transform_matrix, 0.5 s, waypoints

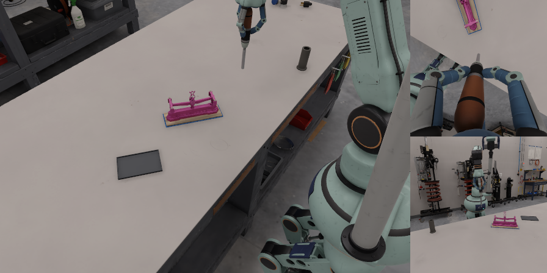R 467 -197 327, -1 6 -100, 8 -100 -6, 22, tips 0 -26 144, 14 7 142, -13 9 142. Base. Camera -14 659 836, 42 -54 -73, -79 -61 -1
matrix: 0.997 0.077 -0.006 0.467 0.077 -0.995 0.060 -0.197 -0.002 -0.060 -0.998 0.327; gripper: 0.022; thumb: 0.000 -0.026 0.144; index: 0.014 0.007 0.142; middle: -0.013 0.009 0.142
base: 0.000 0.000 0.000

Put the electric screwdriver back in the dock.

matrix: 0.945 -0.327 0.030 0.397 -0.328 -0.944 0.023 -0.383 0.021 -0.032 -0.999 0.348; gripper: 0.007; thumb: -0.001 0.003 0.127; index: 0.004 -0.003 0.135; middle: 0.006 -0.017 0.122
